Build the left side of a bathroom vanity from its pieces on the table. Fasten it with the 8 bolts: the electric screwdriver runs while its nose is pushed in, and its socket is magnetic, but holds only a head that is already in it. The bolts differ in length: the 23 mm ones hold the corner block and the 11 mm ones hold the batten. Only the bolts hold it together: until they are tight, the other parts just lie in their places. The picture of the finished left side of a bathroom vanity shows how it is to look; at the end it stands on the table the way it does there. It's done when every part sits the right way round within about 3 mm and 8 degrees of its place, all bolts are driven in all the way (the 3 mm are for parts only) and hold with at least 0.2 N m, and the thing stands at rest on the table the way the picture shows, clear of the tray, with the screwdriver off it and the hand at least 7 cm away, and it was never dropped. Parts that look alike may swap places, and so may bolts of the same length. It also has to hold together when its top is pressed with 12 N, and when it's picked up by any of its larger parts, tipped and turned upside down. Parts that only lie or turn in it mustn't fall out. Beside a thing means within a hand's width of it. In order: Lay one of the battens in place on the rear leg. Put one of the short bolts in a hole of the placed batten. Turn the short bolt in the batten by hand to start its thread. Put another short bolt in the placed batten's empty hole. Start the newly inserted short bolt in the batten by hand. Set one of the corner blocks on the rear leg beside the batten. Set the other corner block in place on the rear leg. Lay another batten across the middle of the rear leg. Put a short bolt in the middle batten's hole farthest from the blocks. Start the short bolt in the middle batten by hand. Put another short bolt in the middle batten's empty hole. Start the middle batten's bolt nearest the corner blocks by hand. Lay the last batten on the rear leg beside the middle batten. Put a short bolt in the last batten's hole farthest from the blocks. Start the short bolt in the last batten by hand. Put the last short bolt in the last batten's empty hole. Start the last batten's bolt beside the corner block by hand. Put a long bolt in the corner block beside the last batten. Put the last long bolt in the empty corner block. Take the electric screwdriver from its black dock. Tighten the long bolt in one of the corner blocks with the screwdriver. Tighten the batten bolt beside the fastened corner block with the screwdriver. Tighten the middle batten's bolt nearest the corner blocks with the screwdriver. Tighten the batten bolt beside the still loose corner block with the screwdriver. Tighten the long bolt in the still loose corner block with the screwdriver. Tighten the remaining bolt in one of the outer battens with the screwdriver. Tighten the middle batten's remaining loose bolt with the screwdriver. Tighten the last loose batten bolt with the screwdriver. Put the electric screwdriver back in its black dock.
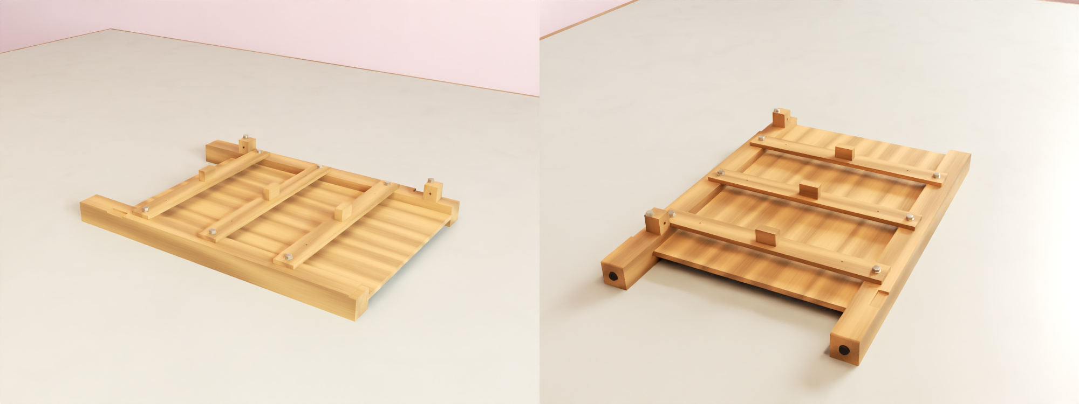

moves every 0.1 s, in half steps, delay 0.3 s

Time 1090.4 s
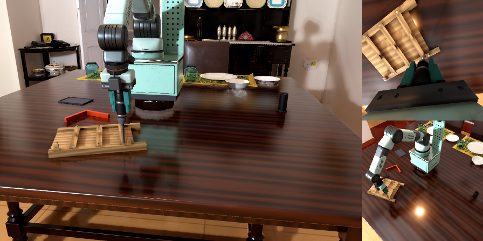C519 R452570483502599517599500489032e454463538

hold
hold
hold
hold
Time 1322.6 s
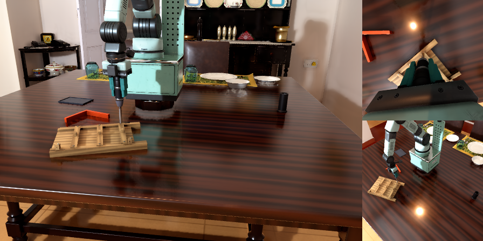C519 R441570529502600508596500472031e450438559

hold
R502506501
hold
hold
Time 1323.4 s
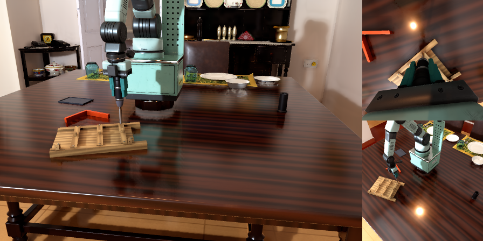C519 R441570529502600508596500472031e450438559

hold
hold
R500506500
hold
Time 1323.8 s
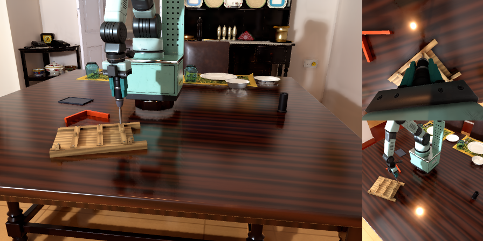C519 R441570529502600508596500472031e450438559

hold
R502506501
hold
hold
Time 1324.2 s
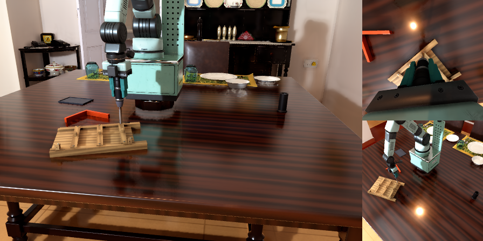C519 R441570529502600509596500473031e450438559

R500506500
hold
hold
hold
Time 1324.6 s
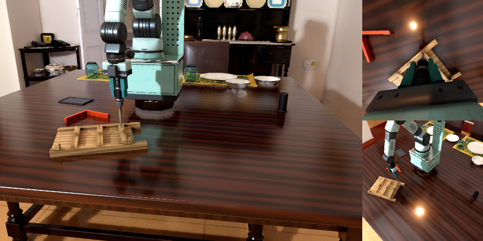C519 R441570529502600508596500472031e450438559

hold
hold
Re485504497
hold
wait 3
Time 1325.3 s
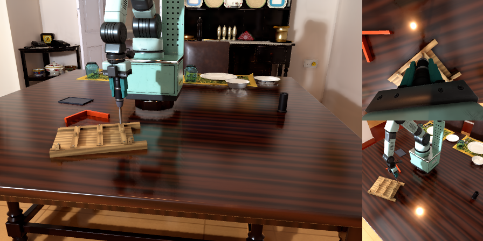C519 R441570529502600508596500472031e448438559

hold
hold
hold
hold
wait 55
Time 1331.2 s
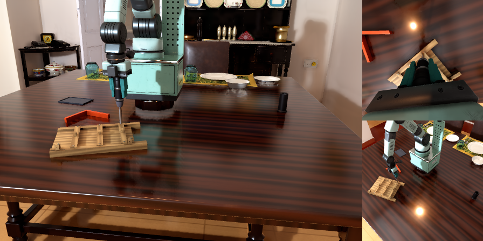C519 R441570529502600509596500472031e448438559

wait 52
R502502501
R502498501
R510500499502500508500
R519504496507500519500
R528506494509500526500
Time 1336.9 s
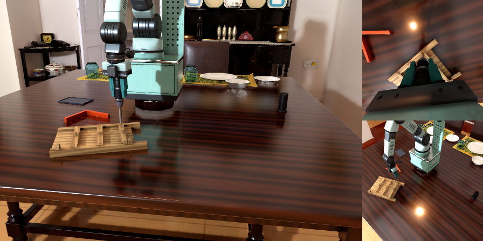C519 R441570529502600508596500472031e449438560

R531508494510500528500
R532512492510500528500
R531514489508500527500
R527510492507500522500
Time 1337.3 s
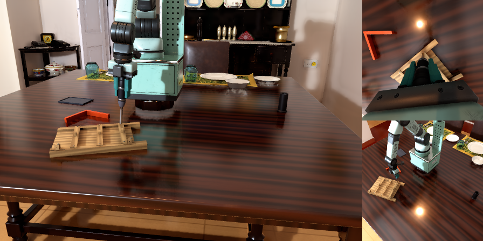C519 R445570528486598513595517473031e467440557

R521506494504500515500
R511500498501500506500
R506490499
R502474501
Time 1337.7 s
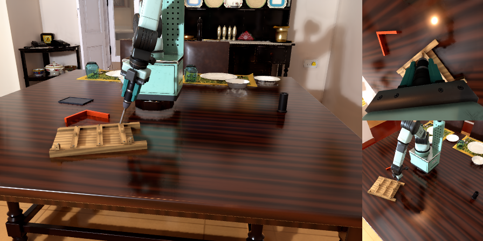C519 R451571526466592519589538474031e485447555

R502456501501498498500
R520440506505492496500
R542432513507486493500
R562434519508480491500
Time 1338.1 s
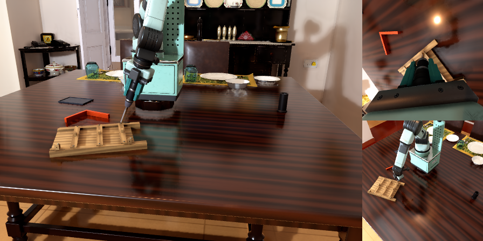C519 R452568527466592519589538474031e483443558

R574438526509476489500
R584448529509476489500
R587458532508480488500
R589466533507482490500
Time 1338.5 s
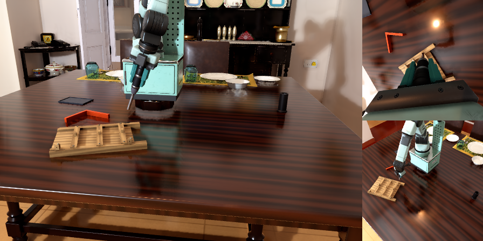C519 R462554530468593519593534488031e482433570

R586470533506482492500
R590474531506484492500
R591476530506484492500
R596478533504484493500
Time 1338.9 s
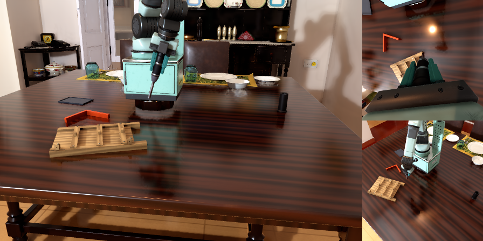C519 R480545537472594520596527504031e483429579

R603478537503486492500
R597480538503486492500
R593480538503486492500
R589484536502486494500
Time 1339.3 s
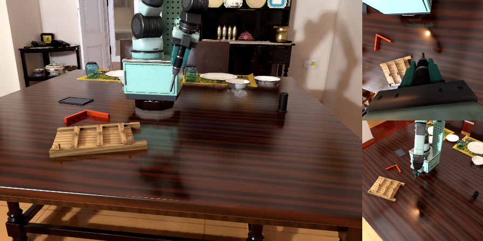C519 R501540544475595520596522516031e486428584

R590488534502486494500
R594492536503486492500
R593492538503486492500
R594490536502486494500
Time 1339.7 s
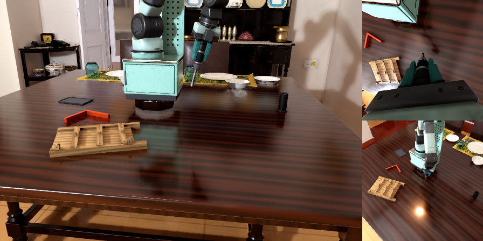C519 R523536553478596518595516528031e491428587

R599490535502486494500e545518508
R598492537502488494500
R594496539500488493500
R593496541500486493500
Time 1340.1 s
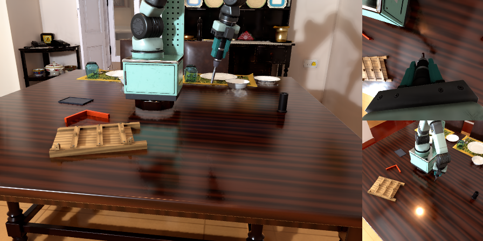C519 R541535561480596518592512537031e499431588

R593496538500486493500
R593496538499486494500
R591496537499486494500
R588498537500484493500
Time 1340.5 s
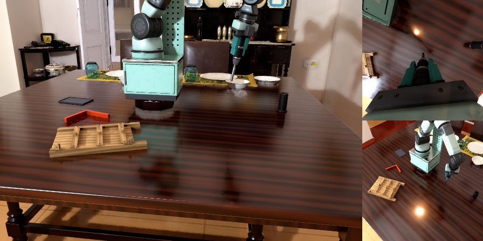C519 R561534569483597517588508546031e509437590

R589502540500484493500
R588506542499484494500
R591510547498482492500
R594512546498482492500
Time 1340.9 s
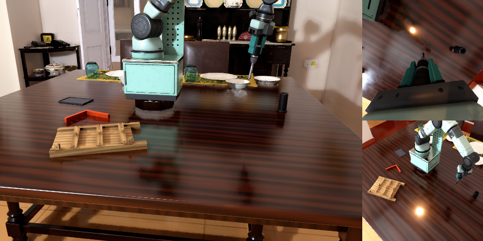C519 R581534578485598514583504556031e519444591

R594514543497482493500
R590522546496478492500
R586528548495476489500
R576538544496478492500
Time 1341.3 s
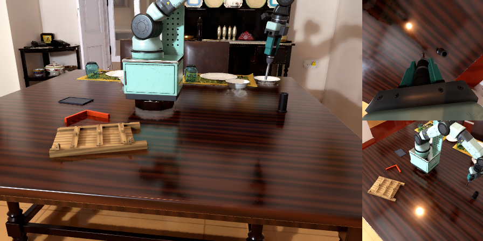C519 R601536587488599512575501566031e532457595

R558544532494482494500
R537548520496486495500
R517540504
R506528499
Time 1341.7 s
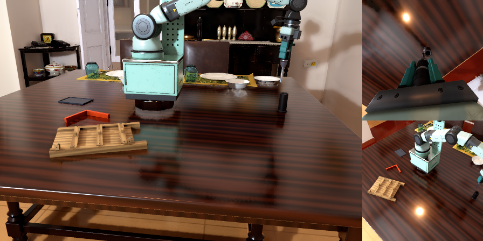C519 R618543597492599507563500577031e543475602

hold
hold
hold
hold
